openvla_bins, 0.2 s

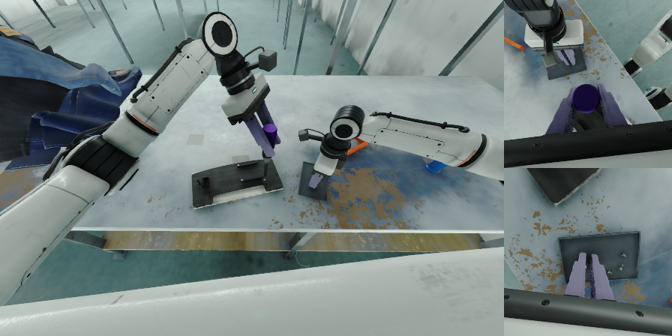R 217 51 590, 0 59 81, 50 -70 51, 9. L 55 -59 453, 46 67 58, -41 74 -54, 37. Base. Head -6 54. Camera 528, 0 -59 -81

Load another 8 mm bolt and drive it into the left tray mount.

128 129 130 128 128 128 38 128 128 128 128 128 128 2 128 128 128 128 128
